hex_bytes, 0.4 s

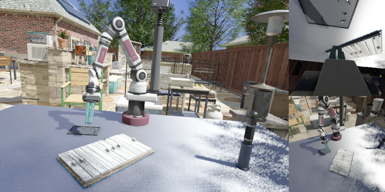R -239 310 797, 4 84 -54, 100 0 8, 6. Camera 396, 2 21 98, 100 -7 0

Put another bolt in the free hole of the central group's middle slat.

6F78AF850834A587EFFFF
